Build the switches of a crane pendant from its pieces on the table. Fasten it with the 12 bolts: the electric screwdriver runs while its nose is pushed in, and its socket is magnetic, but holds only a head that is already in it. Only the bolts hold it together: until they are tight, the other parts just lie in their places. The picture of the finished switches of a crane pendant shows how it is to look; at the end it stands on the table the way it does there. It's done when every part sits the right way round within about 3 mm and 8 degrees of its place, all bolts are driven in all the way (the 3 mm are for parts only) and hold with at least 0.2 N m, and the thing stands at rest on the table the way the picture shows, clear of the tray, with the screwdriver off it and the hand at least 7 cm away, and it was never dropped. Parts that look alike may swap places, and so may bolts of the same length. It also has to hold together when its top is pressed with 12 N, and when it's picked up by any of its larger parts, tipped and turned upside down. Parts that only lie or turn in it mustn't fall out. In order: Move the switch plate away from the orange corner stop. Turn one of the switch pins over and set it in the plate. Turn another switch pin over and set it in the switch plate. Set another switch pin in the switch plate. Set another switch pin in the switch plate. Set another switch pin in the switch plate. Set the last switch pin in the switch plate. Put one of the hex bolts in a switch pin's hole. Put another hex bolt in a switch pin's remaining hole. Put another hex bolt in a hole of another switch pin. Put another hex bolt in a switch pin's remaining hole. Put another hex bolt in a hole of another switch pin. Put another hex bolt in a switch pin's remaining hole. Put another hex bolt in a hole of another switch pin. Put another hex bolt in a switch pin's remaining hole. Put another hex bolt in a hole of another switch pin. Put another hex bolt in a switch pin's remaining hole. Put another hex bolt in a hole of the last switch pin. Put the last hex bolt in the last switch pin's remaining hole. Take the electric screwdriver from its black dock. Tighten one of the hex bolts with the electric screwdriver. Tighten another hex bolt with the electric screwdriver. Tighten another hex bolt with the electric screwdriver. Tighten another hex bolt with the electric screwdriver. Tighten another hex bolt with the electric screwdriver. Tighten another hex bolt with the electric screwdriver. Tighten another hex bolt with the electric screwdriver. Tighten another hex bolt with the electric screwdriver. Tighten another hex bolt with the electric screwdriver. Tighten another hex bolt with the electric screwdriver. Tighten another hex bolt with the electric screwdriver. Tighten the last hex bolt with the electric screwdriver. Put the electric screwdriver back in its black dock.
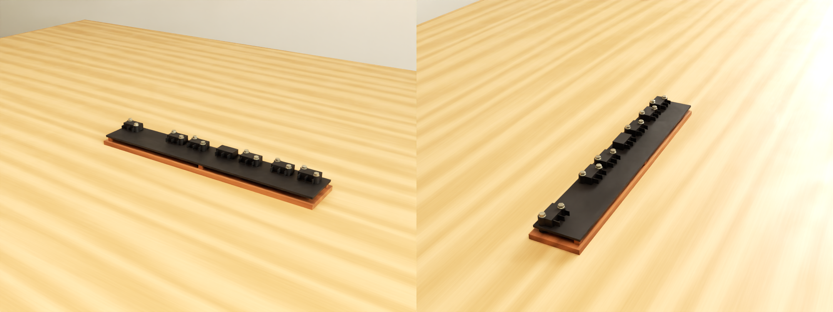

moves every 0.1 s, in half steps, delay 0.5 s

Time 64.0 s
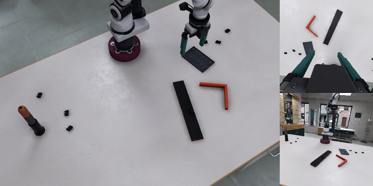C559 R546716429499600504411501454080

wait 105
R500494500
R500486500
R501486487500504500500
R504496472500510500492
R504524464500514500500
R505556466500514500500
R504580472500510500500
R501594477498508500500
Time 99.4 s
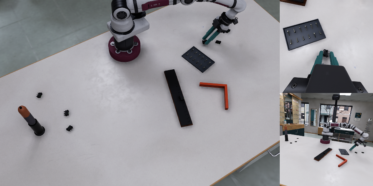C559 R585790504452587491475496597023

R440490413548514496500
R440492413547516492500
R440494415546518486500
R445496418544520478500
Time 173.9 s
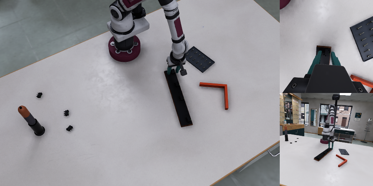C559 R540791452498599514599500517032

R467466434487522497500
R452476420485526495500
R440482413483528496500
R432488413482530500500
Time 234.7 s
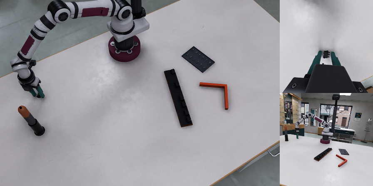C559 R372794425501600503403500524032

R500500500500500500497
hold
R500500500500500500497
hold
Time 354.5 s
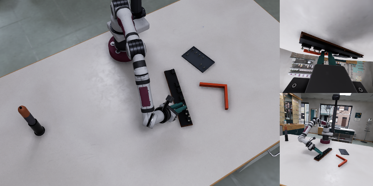C559 R546787405565553555434502575012

R506452538507502494500
R509456561508502490500
R512466581508504488500
R517476595510506490500
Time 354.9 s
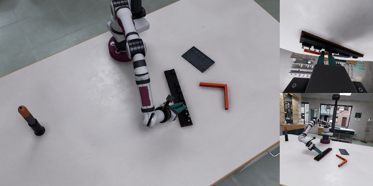C559 R546785405565553555435502576012

R519484604512506491500
R517490607513504493500
R515496607509504496500
R516504611508500498500
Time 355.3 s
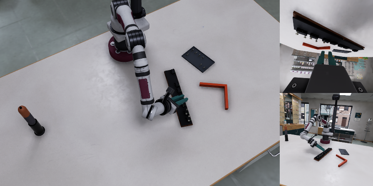C559 R547776415569547555437503578012

R517508613
R517508615500494502500
R515512615499488504500
R515522613500482508500
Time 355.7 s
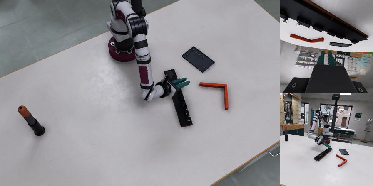C559 R551773436574540554441501581012

R513534604498480511500
R511542588496482509500
R508544566495486505500
R503542542497488503500
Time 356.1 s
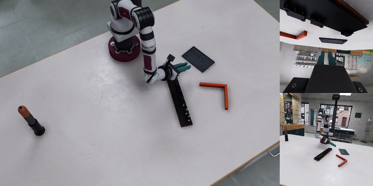C559 R555775460573540555440499580012

R501534522496492501500
R500524510
R500514502
R500506500
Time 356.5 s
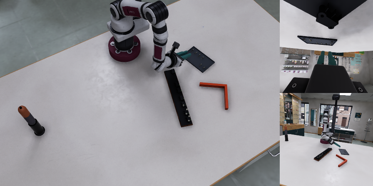C559 R558782480563546563431497572012

hold
hold
hold
hold
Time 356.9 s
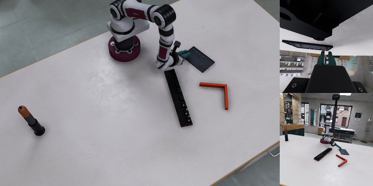C559 R558789484560547565428498569012

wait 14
R500502500
R500504500
R500506500
hold
R500502500500498500497
R500500498500494500507
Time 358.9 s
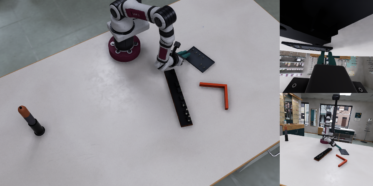C559 R558789484560547564428498569012

R502500498500492500500
R503500497500490500500
R502502498500492500500
R502504500
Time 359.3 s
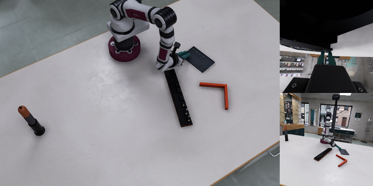C559 R558790484560547565427498569012

R500504502
R500504502
R498504500
R498504500
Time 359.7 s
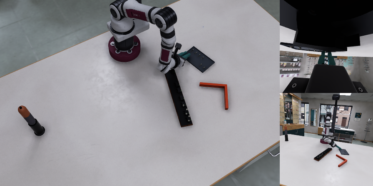C559 R558790484555547569423498564009

hold
hold
R500502500500498500497
hold
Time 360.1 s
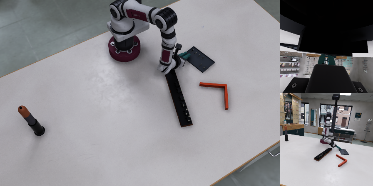C559 R558791484555547569423498564009

R500500500500500500500
hold
hold
hold
hold
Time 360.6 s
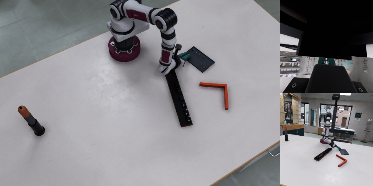C559 R558791484555547569423498563006

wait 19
R500498500
R500490498
R500482492498496502500
R503474475495492505500
R507468456490486508500
R509468437478480513500
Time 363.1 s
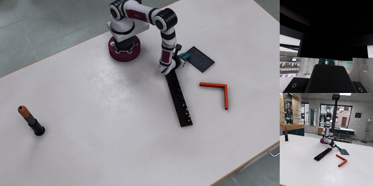C559 R558791484555547569423498563006

R508472423469478519500
R506478415464478524500
R503484413459482529500
R501488412456488532500
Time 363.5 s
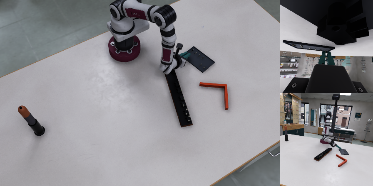C559 R559787480551550570420497560006

R497492413454492533500
R494496415454498533500
R492496418454502531500
R487498415451506529500
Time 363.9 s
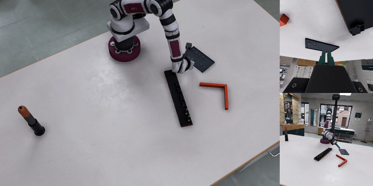C559 R560781464531571563412496547006

R481500414449508528500
R477502413448512526500
R475502415450512523500
R476504419455512520500
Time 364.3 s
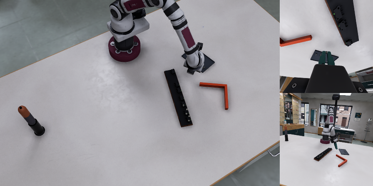C559 R559780447509592538412490546006

R476508427461510517500
R477508444468508513500
R483508459475506508500
R488512474482504504500
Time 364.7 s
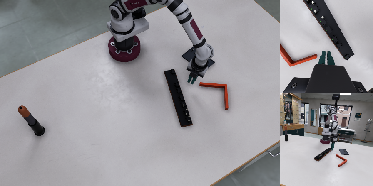C559 R555780429491600503417491556006

R491514486490502502500
R494514493495502503500
R498510498
R500506500
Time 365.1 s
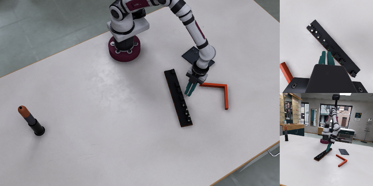C559 R551782416480596479422497563006

hold
R500500500
hold
hold
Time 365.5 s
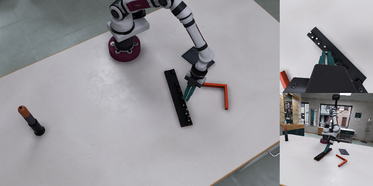C559 R549785413478594473424500565006

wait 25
R498504500
hold
hold
hold
R500502500
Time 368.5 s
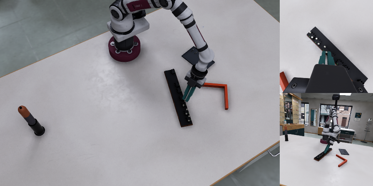C559 R549785413477594473424500565006

R500504500
hold
hold
R500502500
hold
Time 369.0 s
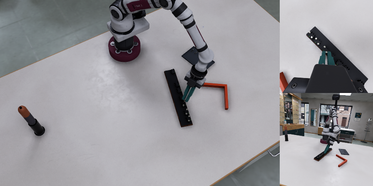C559 R549786413477594473424500565006

R500502500
R500502500
R500504500
hold
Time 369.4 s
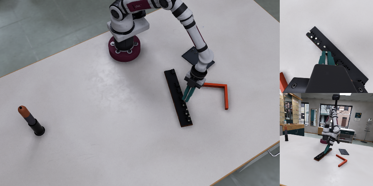C559 R549786413477594473424500565006

hold
hold
hold
hold
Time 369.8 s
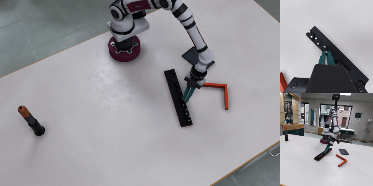C559 R549787413477594473424500565006

hold
hold
hold
hold
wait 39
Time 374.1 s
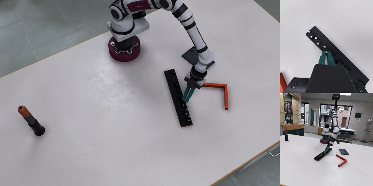C559 R549787413477594473424500565006

hold
R500502500
R500504500
R502506502
R502508502500500500506
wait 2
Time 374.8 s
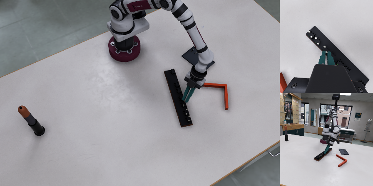C559 R549787413477594473424500565006

hold
hold
R500492502
R501482506
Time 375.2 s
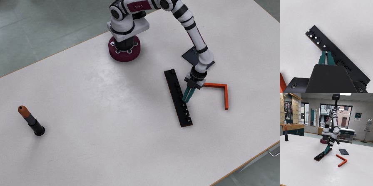C559 R549789413477594473424500565012

R509476521
R518478537500502502500
R529482557498504502500
R534488572497504503500
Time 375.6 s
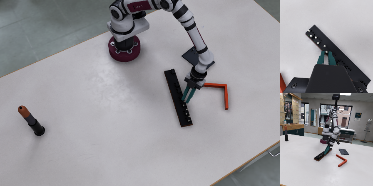C559 R549788413477594473424500565012

R540492588497504505500
R544494597499506506500
R542496599499506504500
R540500600497504505500
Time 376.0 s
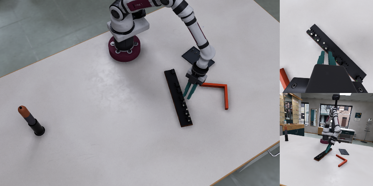C559 R552784418477593473424500565012

R542504599497504503500
R547508600497506503500
R546512598497506503500
R543516595497504503500
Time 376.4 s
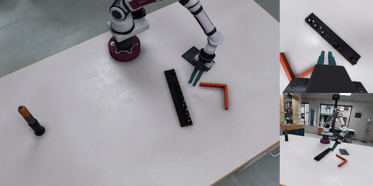C559 R561782437472592471426499568012

R539522586496504501500
R532528573
R522530555500502500500
R517528539
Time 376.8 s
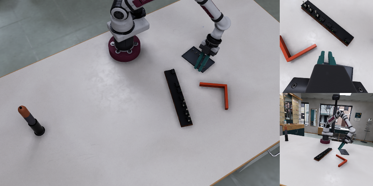C559 R570783458469590468429500570012

R511522524500500498500
R505514511
hold
hold
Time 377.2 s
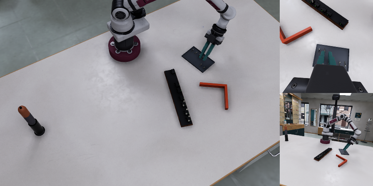C559 R577787475467588466430501572012

R500500500
hold
hold
hold
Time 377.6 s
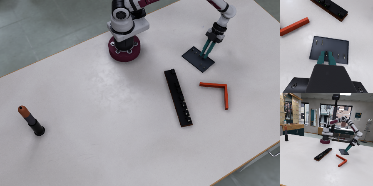C559 R579791480467588466431502572012

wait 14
R500502500
R500508502
R500510502500502500500
R500510500
R500508500
R500506500
R500504502
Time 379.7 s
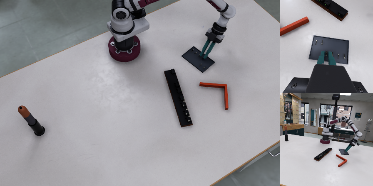C559 R579792480467588466430502572012

hold
hold
R498502500500500500497
hold
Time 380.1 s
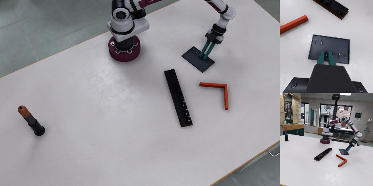C559 R579794480467588466431502572012

R498500500500500500507
R500500500500500500497
hold
hold
hold
